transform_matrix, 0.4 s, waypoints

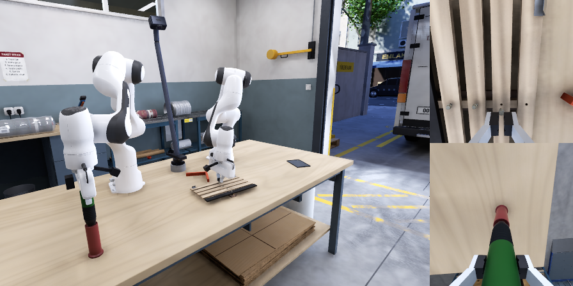R 526 -661 970, -1 0 -100, 99 -12 -1, 37. L 411 6 810, -3 -17 -98, -99 13 0, 6. Camera 1359 -818 1316, -74 63 -23, 65 76 -3
right matrix: 0.123 0.992 -0.011 0.526 0.992 -0.123 -0.002 -0.661 -0.004 -0.010 -1.000 0.970; gripper: 0.037
left matrix: -0.131 -0.991 -0.028 0.411 -0.976 0.134 -0.171 0.006 0.173 0.005 -0.985 0.810; gripper: 0.006

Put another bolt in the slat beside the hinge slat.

right matrix: 0.124 0.992 -0.001 0.526 0.992 -0.124 -0.005 -0.661 -0.005 0.000 -1.000 0.970; gripper: 0.000
left matrix: -0.130 -0.991 -0.027 0.411 -0.976 0.133 -0.172 0.005 0.174 0.004 -0.985 0.804; gripper: 0.000
